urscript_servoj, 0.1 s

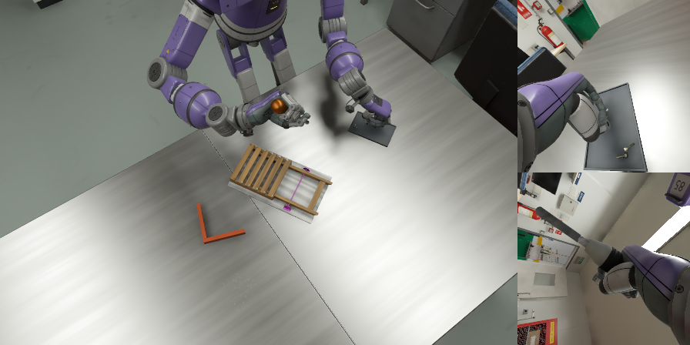R joints 28 50 1 107 -19 33 16, 543 -255 397, 97 22 12, -25 82 52, 0, tips 36 65 102, 20 37 70, 6 35 69, -9 32 64. L joints 35 1 -27 94 -32 -89 70, 497 127 17, 7 3 -100, -69 -72 -7, 0, tips 18 -41 105, 19 -54 107, 7 -45 63, -10 -43 56. Torso joints 458. Base. Camera 899 -590 1100, -39 22 -89, 55 84 -3
servoj([0.4861, 0.8699, 0.0241, 1.8742, -0.3250, 0.5771, 0.2725]) # right
rq_move(255) # right
set_thumb([0.036, 0.065, 0.102]) # right
set_index([0.020, 0.037, 0.070]) # right
set_middle([0.006, 0.035, 0.069]) # right
set_ring([-0.009, 0.032, 0.064]) # right
servoj([0.6036, 0.0248, -0.4698, 1.6391, -0.5593, -1.5509, 1.2282]) # left
rq_move(255) # left
set_thumb([0.018, -0.041, 0.105]) # left
set_index([0.019, -0.054, 0.107]) # left
set_middle([0.007, -0.045, 0.063]) # left
set_ring([-0.010, -0.043, 0.056]) # left
set_torso([0.458])
set_base([0.000, 0.000, 0.0000])

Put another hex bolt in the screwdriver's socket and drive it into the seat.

servoj([0.4856, 0.8761, 0.0232, 1.8784, -0.3239, 0.5704, 0.2785]) # right
set_thumb([0.034, 0.069, 0.099]) # right
set_index([0.021, 0.046, 0.055]) # right
set_middle([0.006, 0.045, 0.056]) # right
set_ring([-0.010, 0.044, 0.054]) # right
servoj([0.6252, 0.0578, -0.5009, 1.6912, -0.5155, -1.6096, 1.2365]) # left
set_thumb([0.019, -0.045, 0.103]) # left
set_index([0.020, -0.049, 0.104]) # left
